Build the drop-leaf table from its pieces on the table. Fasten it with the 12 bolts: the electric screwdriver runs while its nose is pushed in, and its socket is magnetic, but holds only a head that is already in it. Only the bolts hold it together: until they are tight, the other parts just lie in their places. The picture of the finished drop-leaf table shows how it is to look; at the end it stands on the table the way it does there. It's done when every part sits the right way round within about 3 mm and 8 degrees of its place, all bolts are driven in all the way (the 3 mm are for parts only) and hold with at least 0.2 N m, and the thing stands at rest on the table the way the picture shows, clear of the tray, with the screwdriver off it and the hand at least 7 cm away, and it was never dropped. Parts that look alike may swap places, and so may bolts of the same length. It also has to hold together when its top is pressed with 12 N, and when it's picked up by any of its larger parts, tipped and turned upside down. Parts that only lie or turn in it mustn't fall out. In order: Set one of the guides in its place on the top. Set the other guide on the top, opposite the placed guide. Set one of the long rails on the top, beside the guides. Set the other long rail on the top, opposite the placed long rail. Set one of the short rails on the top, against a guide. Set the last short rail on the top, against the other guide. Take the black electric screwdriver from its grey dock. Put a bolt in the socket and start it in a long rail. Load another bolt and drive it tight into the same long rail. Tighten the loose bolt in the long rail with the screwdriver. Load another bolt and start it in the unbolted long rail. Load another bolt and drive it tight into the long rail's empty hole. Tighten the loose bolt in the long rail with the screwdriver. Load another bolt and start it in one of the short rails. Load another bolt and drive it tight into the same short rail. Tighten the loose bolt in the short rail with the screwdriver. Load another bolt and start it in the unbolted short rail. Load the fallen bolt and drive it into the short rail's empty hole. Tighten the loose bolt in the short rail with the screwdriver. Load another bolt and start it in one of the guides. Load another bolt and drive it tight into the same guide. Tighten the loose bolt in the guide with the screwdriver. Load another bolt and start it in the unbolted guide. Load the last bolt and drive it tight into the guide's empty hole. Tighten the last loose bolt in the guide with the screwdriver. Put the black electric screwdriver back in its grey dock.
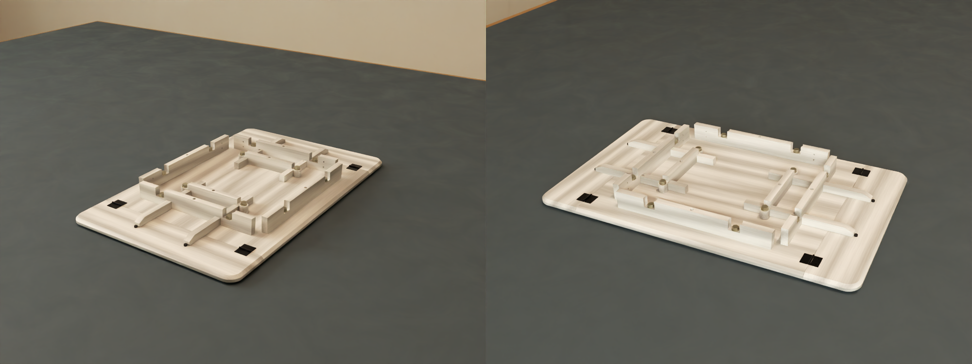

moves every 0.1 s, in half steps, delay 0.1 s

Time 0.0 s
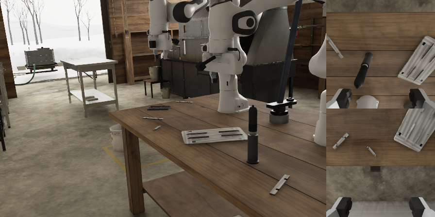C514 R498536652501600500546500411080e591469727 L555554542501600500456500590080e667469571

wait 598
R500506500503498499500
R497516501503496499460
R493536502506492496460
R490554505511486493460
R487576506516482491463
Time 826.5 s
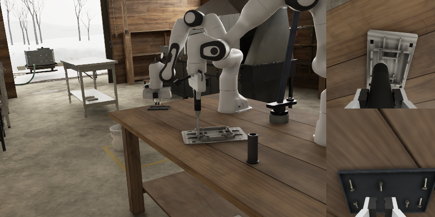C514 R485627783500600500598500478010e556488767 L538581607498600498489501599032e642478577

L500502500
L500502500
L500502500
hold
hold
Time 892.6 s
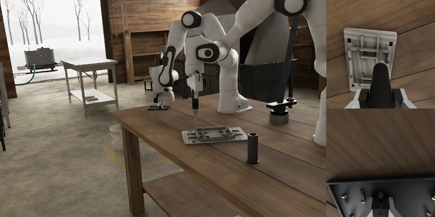C514 R490632775500600500403500525002e550488754 L537584627498600499490501599032e636482582

hold
hold
L501506498
hold
hold
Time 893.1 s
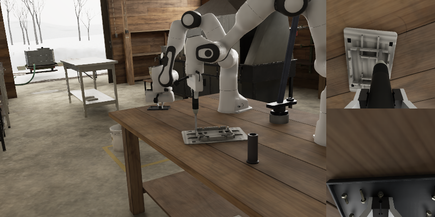C514 R490632775500600500403500525002e550488754 L537584627498600499489501599032e636482582

hold
L502502501
L502498501
L502496501
hold
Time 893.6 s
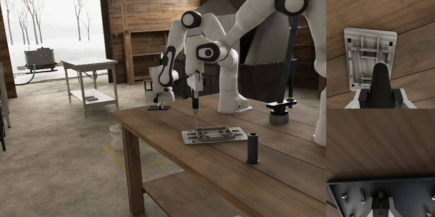C514 R490632775500600500403500525002e550488754 L537584627498600499489501599032e636482582

L500498500
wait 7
L500498500501498498500
L500498500501496498500
L500498500501494498500
L502494501
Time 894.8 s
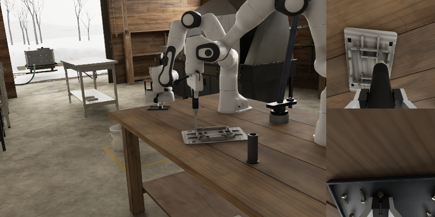C514 R490632775500600500403500525002e550488754 L537584627498600499488501599032e636482582

L502492501500496500500
L502488501
L500486500499498497500
L498488499
L498488499
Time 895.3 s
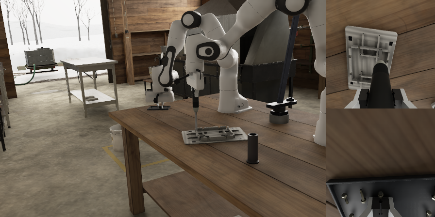C514 R490632775500600500403500525002e550488754 L537582627498600499485501599032e637481582

L500492500
hold
hold
hold
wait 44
R500496500 L500494500
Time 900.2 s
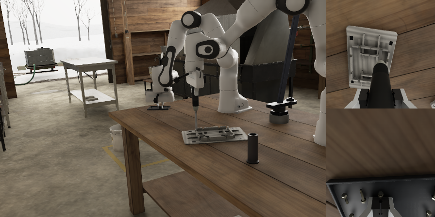C514 R490632775500600500403500525002e550488754 L537580627498600498485501599032e638481582

R500490500 L501490498
R500478500 L500486487
R500470500 L501486475
R500466500 L501488456502502501500
R500468500 L502494443502504501500
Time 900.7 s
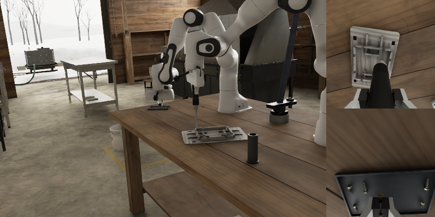C514 R490627775500600500403500525002e552486753 L537578624498600499485501599032e639480582

R498474499 L501500434500504500500
R500482500 L502504437500504500500
L502508449
R500496500 L499508463499502502500
L501508481
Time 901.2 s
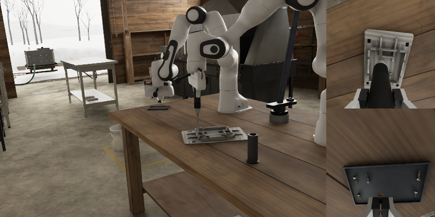C514 R490622775500600500403500525002e557482751 L538579608498600500488500599032e643477578

L501506492
hold
hold
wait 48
L501500498
L501502496
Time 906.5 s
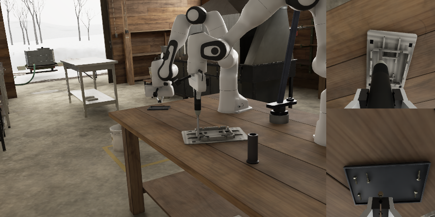C514 R490622775500600500403500525002e557482751 L538580607497600499489501599032e643477577

hold
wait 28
L501500503
L501504503
L500506500
L500506500
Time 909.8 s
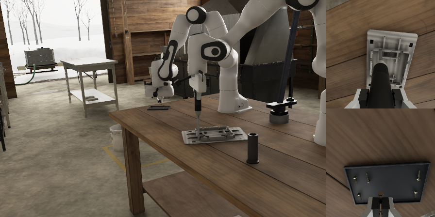C514 R490622775500600500403500525002e557482751 L538581607497600499489501599032e642478577

L500504500
L500504500
hold
hold
hold
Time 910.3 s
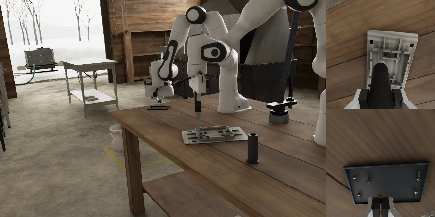C514 R490622775500600500403500525002e557482751 L538582606497600499489501599032e642478577

hold
hold
L500500500
L500498500
hold
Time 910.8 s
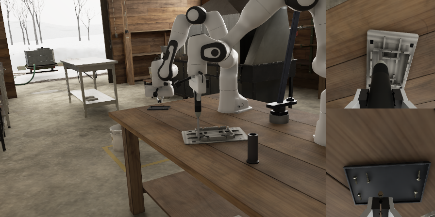C514 R490622775500600500403500525002e557482751 L538582606497600499489501599032e642478577

hold
hold
hold
hold
hold
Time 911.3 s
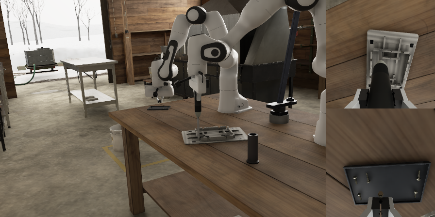C514 R490622775500600500403500525002e557482751 L538582606497600499489501599032e642478577

hold
hold
L500500500
L500504500
L500506500
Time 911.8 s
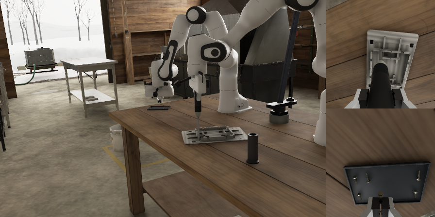C514 R490622775500600500403500525002e557482751 L538582606497600499489501599032e642478577

L500510500
hold
hold
hold
L502508501
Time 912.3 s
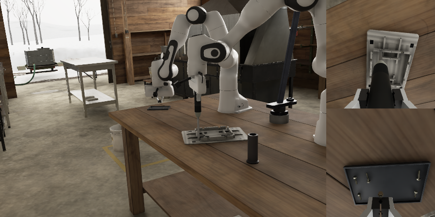C514 R490622775500600500403500525002e557482751 L538583606498600499489501599032e642478577

hold
hold
L500508500
hold
hold
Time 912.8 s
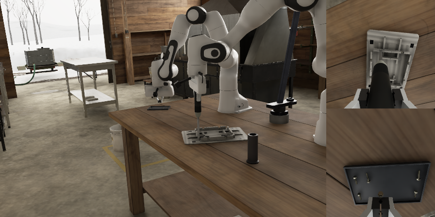C514 R490622775500600500403500525002e557482751 L538583607497600499489501599032e641478577

hold
L503508499
hold
hold
L500508500
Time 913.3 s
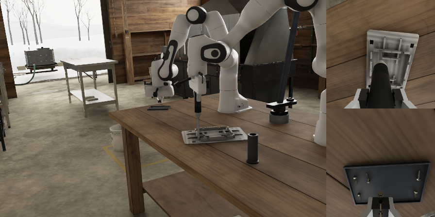C514 R490622775500600500403500525002e557482751 L538583606497600499489501599032e642478577

hold
hold
hold
hold
L502508501
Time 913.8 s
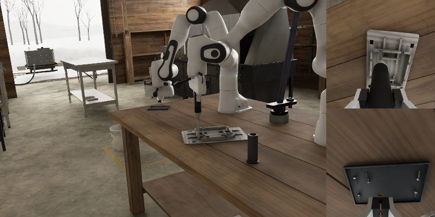C514 R490622775500600500403500525002e557482751 L538583606498600499489501599032e641478577

hold
hold
hold
L500508500
hold
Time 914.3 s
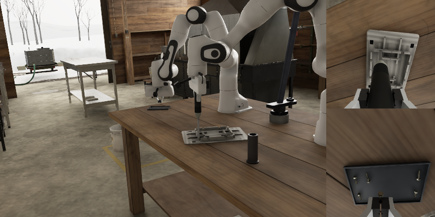C514 R490622775500600500403500525002e557482751 L538583606497600499489501599032e641478577

hold
L502508501
hold
hold
L500508500
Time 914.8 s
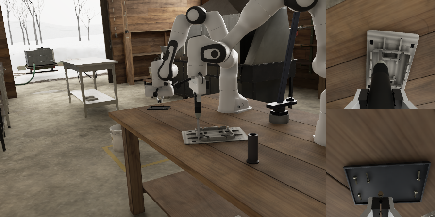C514 R490622775500600500403500525002e557482751 L538584607497600499489501599032e641478577

hold
hold
L503508499
hold
L502508501
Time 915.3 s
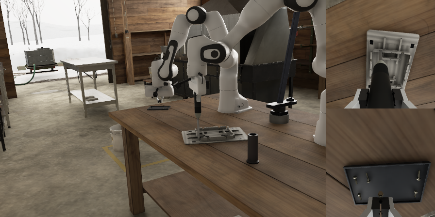C514 R490622775500600500403500525002e557482751 L538584606498600499489501599032e641478577

hold
hold
hold
hold
L500508500
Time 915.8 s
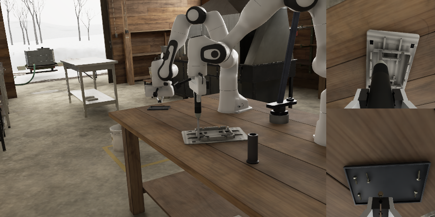C514 R490622775500600500403500525002e557482751 L538584607497600499489501599032e641478577

hold
hold
L503508499
L502508501
hold
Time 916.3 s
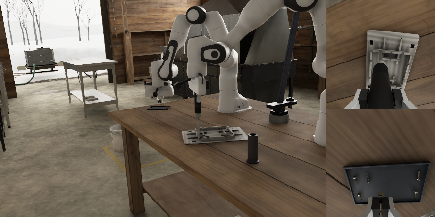C514 R490622775500600500403500525002e557482751 L538584606497600499489501599032e641478577

hold
hold
L502506501
L502500501
L500498500
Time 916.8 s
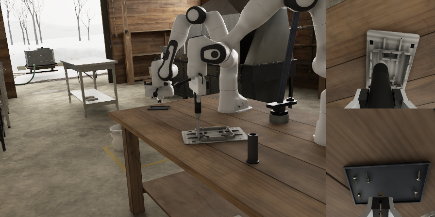C514 R490622775500600500403500525002e557482751 L538584606497600499489501599032e641478577

L500500500
hold
hold
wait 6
L500500500500498500500
L500498500500496500500
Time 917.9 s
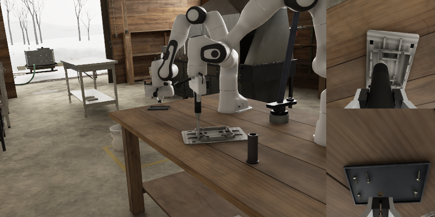C514 R490622775500600500403500525002e557482751 L538584606497600499489501599032e641478577

L500498500500496500500
L500496500500496500500
L500494500500496500500
L498490499500496500500
L498484499
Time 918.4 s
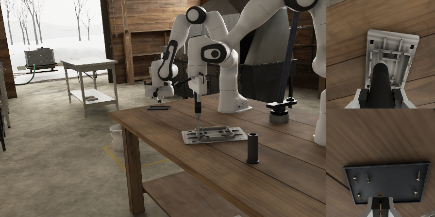C514 R490622775500600500403500525002e557482751 L538584606497600499485501599032e641478577

L498482499
L500488500
L502492501
hold
hold
